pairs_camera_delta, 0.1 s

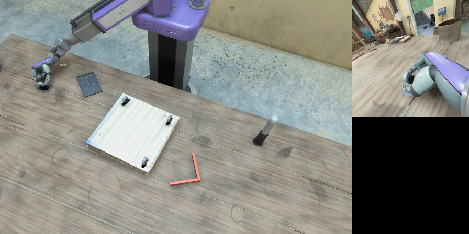R -682 -172 1327, 4 100 1, -100 4 -8, 9, tips 15 26 122, 15 68 123, 7 32 70, -8 29 64, -17 31 57. Base. Camera 1107, 5 -53 -85

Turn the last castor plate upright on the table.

position x=+0 y=+0 z=+0 grip=+1 thumb thumb_x=+0 thumb_y=-1 thumb_z=+0 index index_x=+0 index_y=+0 index_z=+0 middle middle_x=+0 middle_y=+0 middle_z=+0 ring ring_x=-1 ring_y=+0 ring_z=+0 little little_x=+0 little_y=+0 little_z=+0
